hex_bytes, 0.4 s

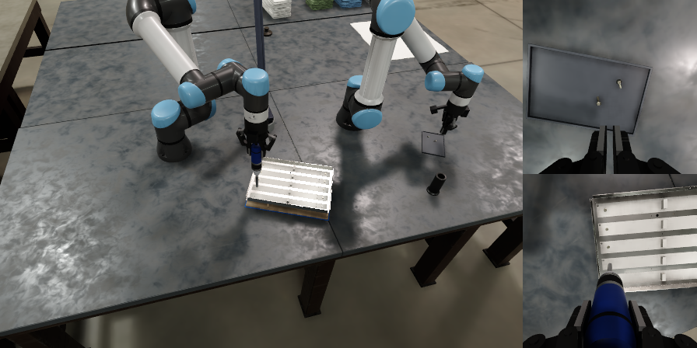R -16 838 862, 0 100 0, 96 0 -28, 38. L 806 1009 1175, 0 100 0, 11 0 99, 6. Camera 1076, 0 74 67, 100 0 0

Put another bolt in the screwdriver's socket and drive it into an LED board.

7FF7FF818800800800FF282D7EA81A810812B62E9A
